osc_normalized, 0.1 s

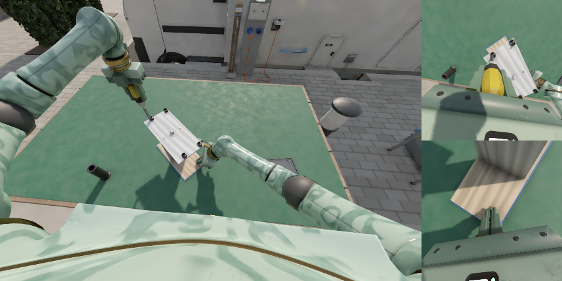R 407 95 21, 0 57 -82, 100 0 0, 2. L 510 318 324, 2 0 -100, 2 -100 0, 33. Base. Head 5 57. Camera 112 6 676, 55 5 -84, 9 -100 0

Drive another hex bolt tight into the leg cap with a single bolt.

[0.000, 0.000, 0.000, 0.000, 0.000, 0.000, 1.00, 0.003, -0.002, -0.002, 0.000, 0.000, 0.000, 1.00, 0.000, 0.000, 0.000, 0.000, 0.000]
